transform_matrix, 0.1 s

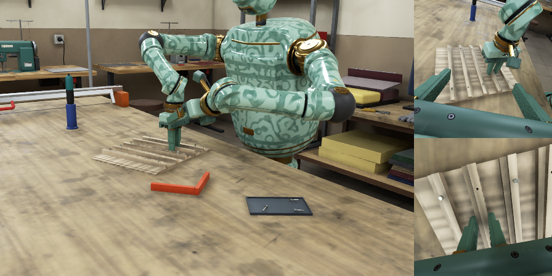R 474 -20 25, 0 0 -100, 92 39 0, 19. L 525 138 162, 0 -89 -45, -100 0 0, 110. Base. Camera 1206 1175 439, -57 -78 -26, -81 58 2
right matrix: -0.388 0.922 0.002 0.474 0.922 0.388 -0.004 -0.020 -0.004 0.000 -1.000 0.025; gripper: 0.019
left matrix: -0.001 -1.000 -0.002 0.525 -0.450 0.002 -0.893 0.138 0.893 0.000 -0.450 0.162; gripper: 0.110
base: 0.000 0.000 0.000

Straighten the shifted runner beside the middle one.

right matrix: -0.388 0.922 0.003 0.475 0.922 0.388 -0.004 -0.021 -0.005 0.001 -1.000 0.023; gripper: 0.000
